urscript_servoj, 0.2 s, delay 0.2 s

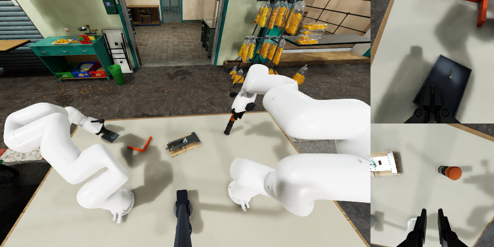R joints -27 -29 19 132 9 76 -30, 399 -352 292, -1 0 -100, 29 -96 0, 21. L joints -41 45 5 87 25 73 -140, 546 568 32, 0 -58 -81, -100 0 0, 7. Camera -83 -6 805, 65 -5 -76, -8 -100 0
servoj([-0.4735, -0.5000, 0.3292, 2.2995, 0.1619, 1.3282, -0.5168]) # right
rq_move(195) # right
servoj([-0.7199, 0.7867, 0.0925, 1.5208, 0.4437, 1.2666, -2.4393]) # left
rq_move(236) # left

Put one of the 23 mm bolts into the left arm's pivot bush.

servoj([-0.7225, 0.7683, 0.0929, 1.5245, 0.4420, 1.2811, -2.4337]) # left
rq_move(238) # left
